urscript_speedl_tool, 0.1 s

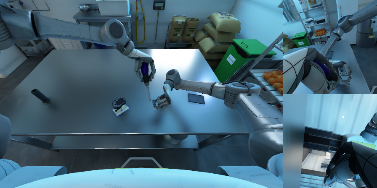R 72 528 319, -85 37 -38, 31 -22 -92, 0, tips 19 45 122, 20 56 122, 7 49 68, -12 46 60. L 21 359 371, 9 94 -34, -95 -2 -33, 20, tips 16 -33 133, 27 -70 135, 7 -68 134, -12 -46 60. Base. Head 0 52. Camera 651, 0 79 61, 100 0 0

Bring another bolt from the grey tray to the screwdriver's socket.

speedl(in_tool([-0.043, 0.015, 0.056, -0.04, -0.25, 0.56]), a=5) # right
rq_move(254) # right
set_thumb([0.000, 0.000, 0.000]) # right
set_index([0.000, 0.000, 0.000]) # right
set_middle([0.000, 0.000, 0.000]) # right
set_ring([0.000, 0.000, 0.000]) # right
speedl(in_tool([0.000, 0.000, 0.000, 0.00, 0.00, 0.00]), a=5) # left
rq_move(243) # left
set_thumb([0.000, 0.010, 0.000]) # left
set_index([0.000, 0.000, 0.000]) # left
set_middle([0.000, 0.000, 0.000]) # left
set_ring([0.000, 0.000, 0.000]) # left
set_base([0.000, 0.000, 0.00])
set_head([0.00, 0.00])
